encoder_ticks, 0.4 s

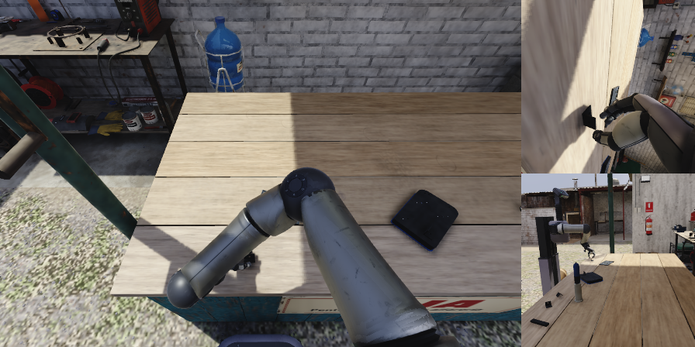R joints 92 -12 55 106 -117 -108 104, 344 36 40, 5 -70 -71, 100 7 0, 20, tips 12 23 104, 19 56 106, 5 55 105, -9 34 55. Torso joints 739. Base. Head 0 50. Camera 128 0 648, 64 0 -77, 0 -100 0
3089,1908,2674,3260,718,814,3232,20,12,23,104,19,56,106,5,55,105,-9,34,55,739,0,0,2048,2048,2616

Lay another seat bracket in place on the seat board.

3067,1895,2646,3235,705,834,3240,20,13,22,105,19,56,106,5,55,105,-9,34,55,739,0,0,2048,2048,2616
